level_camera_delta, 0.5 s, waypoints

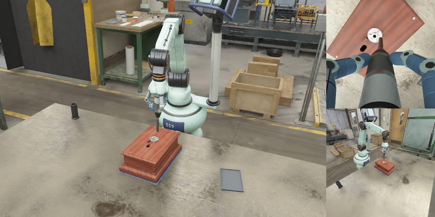R -13 625 1230, -2 100 3, 97 2 -24, 30, tips 0 -24 145, 21 10 145, -18 11 144. Base. Camera 907, 1 45 89, 100 -2 0

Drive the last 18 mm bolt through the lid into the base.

R566497562500491500485t500518492i476488487m521488487
